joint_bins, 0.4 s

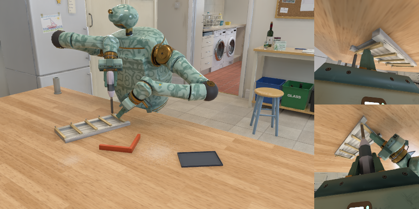R joints 122 3 -87 116 102 -94 105, 425 119 938, 40 33 -86, -64 77 0, 33. L joints 41 66 -35 131 106 -71 -9, 437 178 798, 15 -65 -75, 97 23 0, 0. Torso joints 168. Base. Camera 1323 1032 1286, -77 -55 -33, -58 81 1

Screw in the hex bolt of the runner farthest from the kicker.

126 128 127 128 126 129 128 54 128 128 128 128 128 128 128 0 128 128 128 128
